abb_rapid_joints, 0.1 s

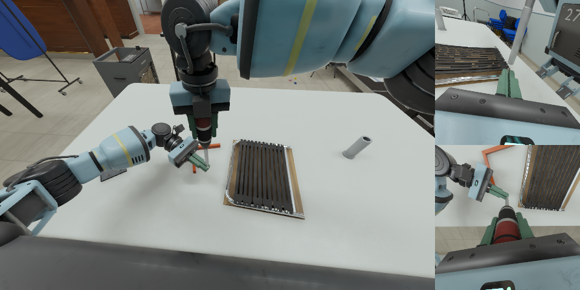R joints 139 2 -95 84 -66 89 67, 452 62 275, -4 -1 -100, 22 -97 0, 37. L joints 84 35 -74 76 145 -79 82, 459 71 99, -49 -85 -19, -87 49 1, 2. Torso joints 392. Base. Head 5 50. Camera 197 7 531, 64 5 -76, 8 -100 0
T_ROB_R: MoveAbsJ [139.4,2.3,-95.2,83.7,-66.2,89.3,67.2], vmax, fine, tool0;
T_ROB_R: g_MoveTo 36.9;
T_ROB_L: MoveAbsJ [84.1,34.7,-73.7,75.9,145.0,-78.7,81.8], vmax, fine, tool0;
T_ROB_L: g_MoveTo 1.9;
Set_torso [391.6];
Set_base [0.0,0.0,0.0];
Set_head [4.9,49.7];

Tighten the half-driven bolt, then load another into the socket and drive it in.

T_ROB_R: MoveAbsJ [139.5,2.3,-95.2,83.6,-66.1,89.4,67.4], vmax, fine, tool0;
T_ROB_R: g_MoveTo 25.1;
T_ROB_L: g_MoveTo 0.0;
Set_base [0.1,-0.1,0.0];
